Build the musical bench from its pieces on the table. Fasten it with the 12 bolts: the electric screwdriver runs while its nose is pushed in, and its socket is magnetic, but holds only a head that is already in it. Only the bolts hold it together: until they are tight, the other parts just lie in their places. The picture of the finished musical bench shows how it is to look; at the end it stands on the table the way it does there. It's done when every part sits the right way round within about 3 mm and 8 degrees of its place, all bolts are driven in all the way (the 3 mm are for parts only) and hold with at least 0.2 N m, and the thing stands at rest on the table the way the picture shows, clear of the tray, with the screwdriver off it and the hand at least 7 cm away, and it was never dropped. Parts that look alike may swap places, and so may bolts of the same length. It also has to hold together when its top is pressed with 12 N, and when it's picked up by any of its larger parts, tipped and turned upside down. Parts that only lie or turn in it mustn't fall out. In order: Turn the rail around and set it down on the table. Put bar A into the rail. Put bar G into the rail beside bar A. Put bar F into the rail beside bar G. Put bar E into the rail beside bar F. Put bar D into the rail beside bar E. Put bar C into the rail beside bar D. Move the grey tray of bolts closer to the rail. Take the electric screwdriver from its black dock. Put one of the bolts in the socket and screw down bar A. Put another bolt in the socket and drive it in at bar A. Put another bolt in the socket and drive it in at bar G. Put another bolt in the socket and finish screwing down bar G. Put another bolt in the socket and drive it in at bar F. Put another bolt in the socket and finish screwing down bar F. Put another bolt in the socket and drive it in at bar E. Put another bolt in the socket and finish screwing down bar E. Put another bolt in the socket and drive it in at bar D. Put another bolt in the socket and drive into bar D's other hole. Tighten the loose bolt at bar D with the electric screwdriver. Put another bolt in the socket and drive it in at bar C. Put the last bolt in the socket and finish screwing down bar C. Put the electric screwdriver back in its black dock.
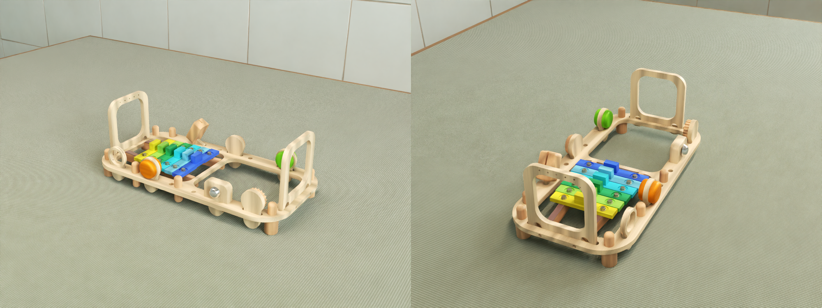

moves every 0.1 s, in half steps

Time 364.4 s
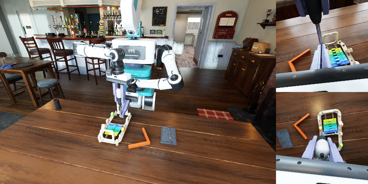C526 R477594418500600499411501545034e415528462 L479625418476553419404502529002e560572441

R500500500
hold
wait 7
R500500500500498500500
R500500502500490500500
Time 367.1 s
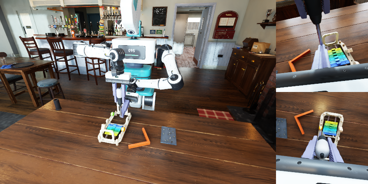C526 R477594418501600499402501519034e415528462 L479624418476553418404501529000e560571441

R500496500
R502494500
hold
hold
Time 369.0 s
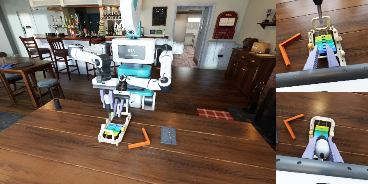C526 R461601413501600499402501519034e404533465 L470633430489575435402503520025e544578445

R466556488 L491564507
R483558493 L498558502
R492554497 L500546500
R500540500 L500530500
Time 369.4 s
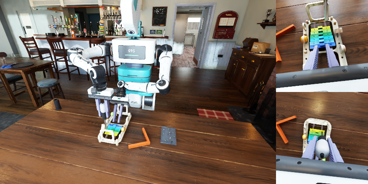C526 R454615410501600499402501519034e402540466 L468648432491578438402502518025e543583448

R502522500 L500516502
R502512500 L500508502
R500510502 L500504500
L500502500
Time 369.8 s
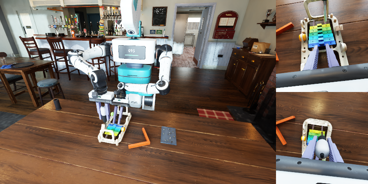C526 R454619410501600499402501519034e403542466 L468650432490578438402502518025e543584449

L500502500
L500502500
hold
hold
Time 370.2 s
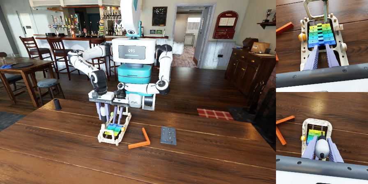C526 R454620411501600499402501519034e403542466 L467651432490578438402502518025e543584449

hold
hold
hold
hold
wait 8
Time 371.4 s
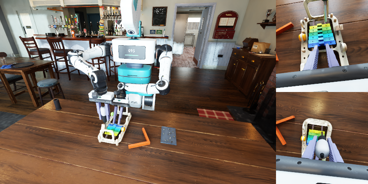C526 R454620411501600499402501519034e403542466 L467651432490578438402502518025e543584449

hold
hold
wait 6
R500500500
R500504502
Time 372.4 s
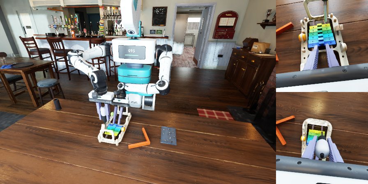C526 R454620411501600499402501519034e403542466 L467651432490578438402502518025e543584449

R501506504e500496500
R501506504
hold
R500502500
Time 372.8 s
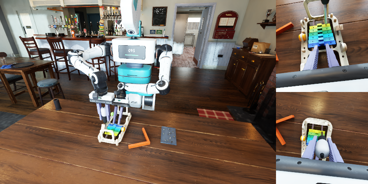C526 R454621411501600499402501519034e402542466 L467651432490578438402502518025e543584449

R500502498
R500502500
R500502500
R500504500
R500506500
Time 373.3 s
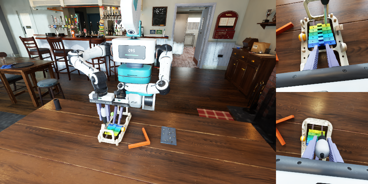C526 R454622411501600499402501519034e403542466 L467651432490578438402502518025e543584449

hold
hold
hold
hold
hold
R500504500
R500502500
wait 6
R500502500
hold
hold
hold
hold
hold
R502500500
hold
R500498500
